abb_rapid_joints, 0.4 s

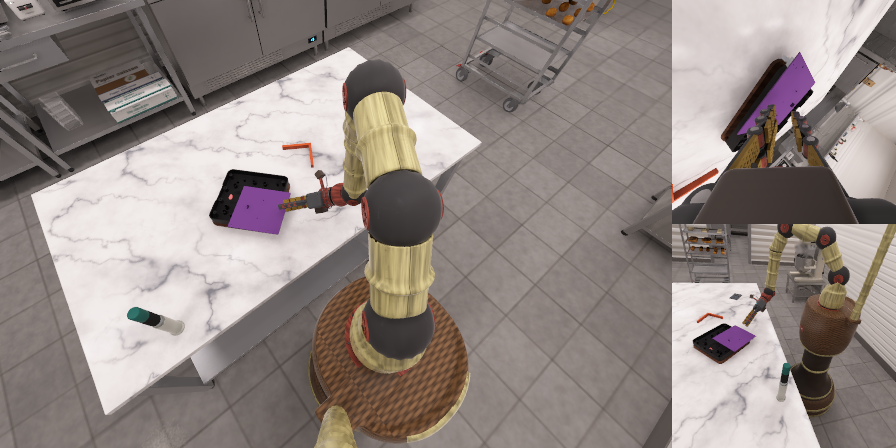R joints 31 34 39 102 104 59 55, 580 -62 107, 64 58 -50, -16 74 65, 24. Torso joints 276. Base. Camera 29 147 990, 38 -30 -88, -62 -78 0
MoveAbsJ [31.0,34.5,38.7,101.7,103.7,58.8,54.5], vmax, fine, tool0;
g_MoveTo 24.2;
Set_torso [275.8];
Set_base [0.0,0.0,0.0];

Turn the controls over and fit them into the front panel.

MoveAbsJ [26.6,28.7,38.4,102.7,103.2,49.9,44.6], vmax, fine, tool0;
Set_base [-0.1,-0.1,0.0];
